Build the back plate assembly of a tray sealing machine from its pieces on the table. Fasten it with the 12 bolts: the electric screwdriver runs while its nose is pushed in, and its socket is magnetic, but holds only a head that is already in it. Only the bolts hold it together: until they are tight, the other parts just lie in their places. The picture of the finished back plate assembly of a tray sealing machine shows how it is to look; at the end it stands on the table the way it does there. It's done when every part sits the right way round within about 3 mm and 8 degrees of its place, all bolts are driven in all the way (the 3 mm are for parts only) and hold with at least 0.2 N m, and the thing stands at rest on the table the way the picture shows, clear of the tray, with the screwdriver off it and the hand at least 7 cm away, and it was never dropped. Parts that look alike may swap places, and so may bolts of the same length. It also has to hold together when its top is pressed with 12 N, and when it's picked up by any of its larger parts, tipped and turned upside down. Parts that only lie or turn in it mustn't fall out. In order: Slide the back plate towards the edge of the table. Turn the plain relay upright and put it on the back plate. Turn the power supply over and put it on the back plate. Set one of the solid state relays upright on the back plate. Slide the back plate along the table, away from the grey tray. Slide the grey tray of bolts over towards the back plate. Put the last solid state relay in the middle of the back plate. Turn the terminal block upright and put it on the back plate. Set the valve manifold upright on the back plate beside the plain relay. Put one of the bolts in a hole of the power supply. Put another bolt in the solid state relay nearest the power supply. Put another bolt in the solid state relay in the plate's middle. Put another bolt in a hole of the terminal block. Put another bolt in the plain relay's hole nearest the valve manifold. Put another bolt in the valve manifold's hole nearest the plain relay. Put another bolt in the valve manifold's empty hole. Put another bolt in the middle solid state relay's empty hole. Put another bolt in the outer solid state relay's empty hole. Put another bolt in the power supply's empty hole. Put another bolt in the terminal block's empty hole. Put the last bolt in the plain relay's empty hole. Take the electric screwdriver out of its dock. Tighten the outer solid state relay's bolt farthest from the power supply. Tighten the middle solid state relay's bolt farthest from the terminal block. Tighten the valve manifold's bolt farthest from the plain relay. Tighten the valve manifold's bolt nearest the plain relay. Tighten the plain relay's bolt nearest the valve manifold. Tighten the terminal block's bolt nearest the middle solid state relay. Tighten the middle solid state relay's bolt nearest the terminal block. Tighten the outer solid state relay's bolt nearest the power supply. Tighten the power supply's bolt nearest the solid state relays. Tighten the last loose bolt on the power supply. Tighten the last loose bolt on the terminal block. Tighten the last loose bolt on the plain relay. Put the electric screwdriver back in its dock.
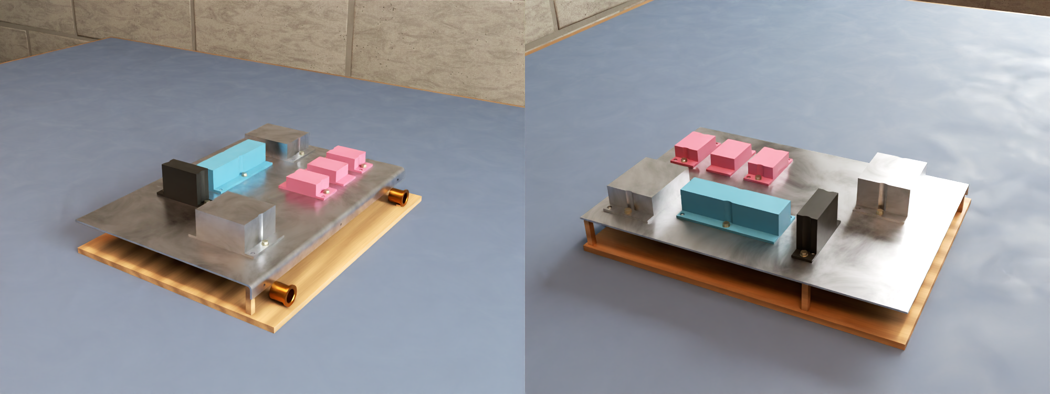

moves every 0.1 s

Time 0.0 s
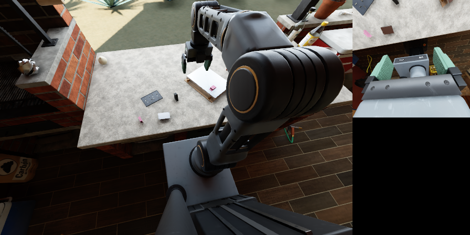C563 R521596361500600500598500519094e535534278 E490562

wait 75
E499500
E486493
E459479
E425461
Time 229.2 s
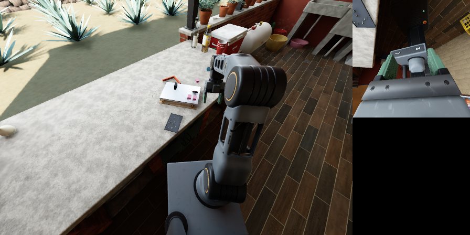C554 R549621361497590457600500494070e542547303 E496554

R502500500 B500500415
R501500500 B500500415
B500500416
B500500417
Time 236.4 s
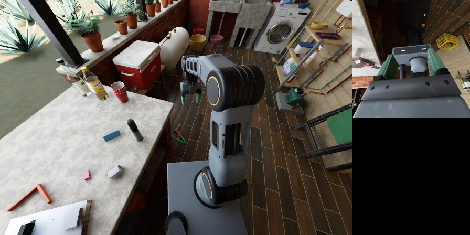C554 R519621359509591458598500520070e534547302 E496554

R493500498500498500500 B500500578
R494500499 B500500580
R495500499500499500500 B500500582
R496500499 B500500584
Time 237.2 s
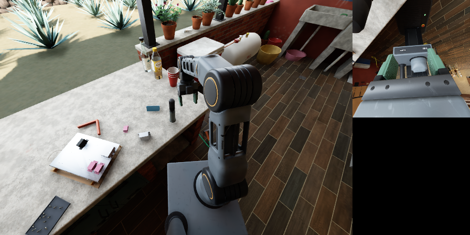C554 R516621358510591459597500522070e532547302 E496554

B500500583
R502500500 B500500581
R503500500 B500500578
R504500501500501500500 B500500575
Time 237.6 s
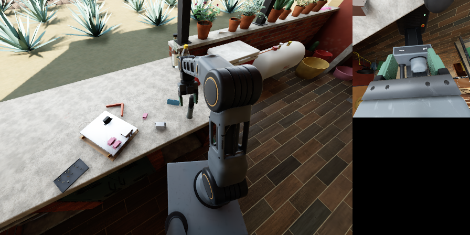C554 R517621358510591459598500522070e532547302 E496554

R505500501500502500500 B500500572
R506500501 B500500568
R507500501500502501500 B500500562
R508500502 B500500557
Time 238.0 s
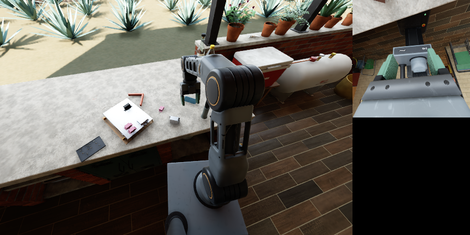C554 R519621359508591458598501519070e533547302 E496554

R509500502500502500500 B500500552
R509500501500502499500 B500500548
R509500501500502500500 B500500541
R510499502500503500500 B500500535
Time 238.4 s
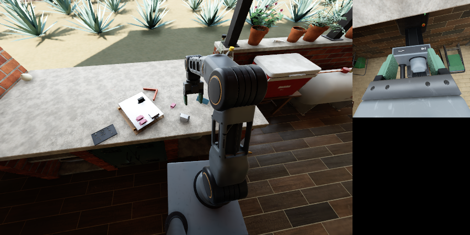C554 R523621360507591458599500516070e534547302 E496554

R511500502500503500500 B500500528
R511500501500503500500 B500500522
R512500501500503500500 B500500515
R512500502500503500500 B500500508
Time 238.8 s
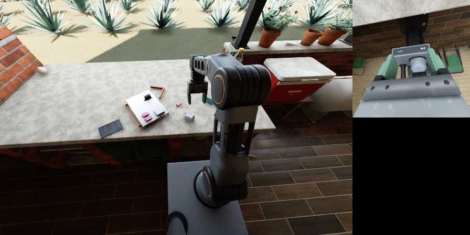C554 R528621360505591458599500511070e535547302 E496554

R512500502500503500500
R511500501500503500500
R507500500
R504500500
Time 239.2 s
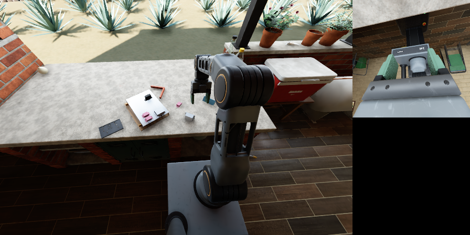C554 R532621361503590458600500508070e537547302 E496554

hold
hold
hold
hold
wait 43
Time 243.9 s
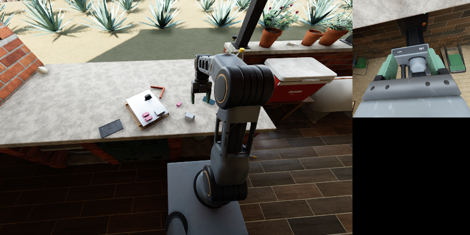C554 R532621361503591458600500508070e537547302 E496554

B505500500
B517500500
B533500500
B545500500
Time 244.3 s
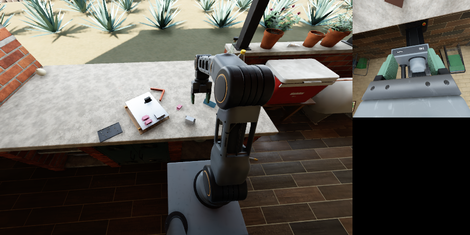C554 R532621361503591458600500508070e537547303 E496554

B552500500
B553500500
B548500500
B537500500
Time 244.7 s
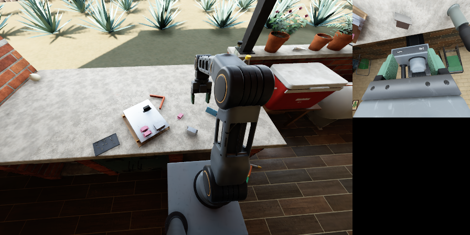C554 R532621361503590457600500508070e537547300 E496554

B522500500
hold
hold
hold
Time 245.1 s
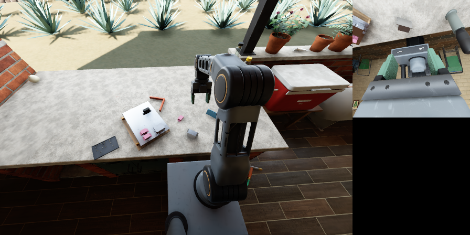C554 R532621361503591458600500508070e537547303 E496554

hold
hold
hold
hold
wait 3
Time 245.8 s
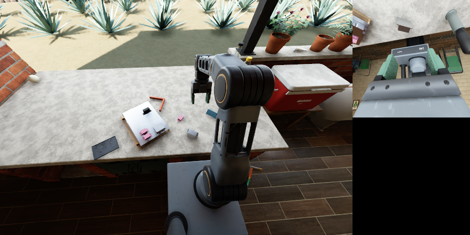C554 R532621361503591458600500508070e537547302 E496554

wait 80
R500499500
R500497500
R499496501501499500500
R496500502502496500500
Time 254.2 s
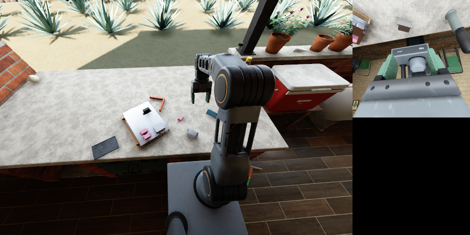C554 R532620361504591458600500509070e537547302 E496554

R492508504504491501496
R488519507506486501500
R484529510508483502500
R481536511510481503506
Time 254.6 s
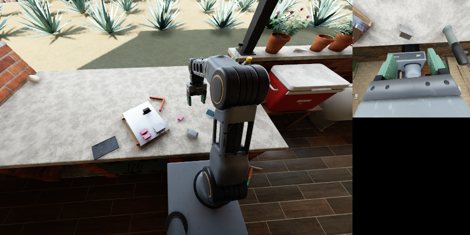C554 R527627364509594467596501528068e534547303 E496554

R480540512510480504500
R480541511510479504500
R480542511509480505500
R480541511509481506500
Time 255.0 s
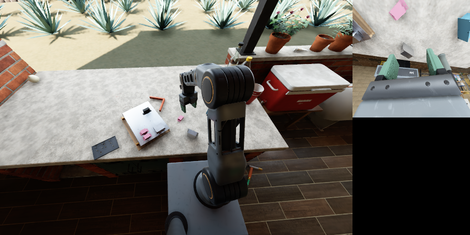C554 R518645368510598484583500555066e530551307 E496554

R481541511508481506500
R481541510507481506500
R483539510507483507500
R486533508505487506500
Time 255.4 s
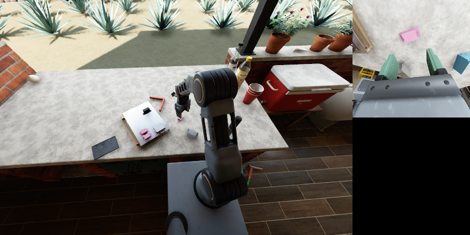C554 R511661372505600495567501574066e526557314 E496554

R491526506503491504500
R495517503502495502500
R498509501501498501500
R499503500501499501500
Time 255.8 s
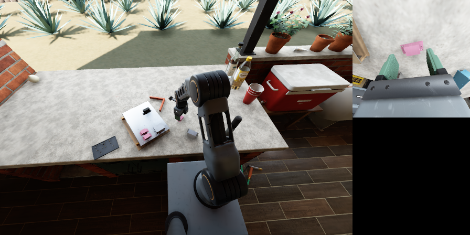C554 R508671374500600499557501582066e524561318 E496554

hold
hold
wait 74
R500501500500500500484
R500502501500499500500
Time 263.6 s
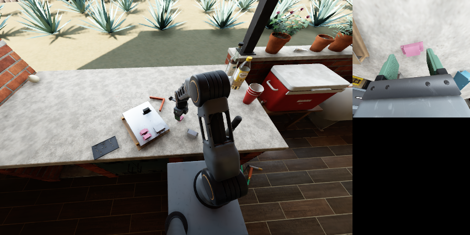C554 R507672374500600500557500582066e524561318 E496554

R501504501
R501509501500498500500
R501513502
R500514502500498500500
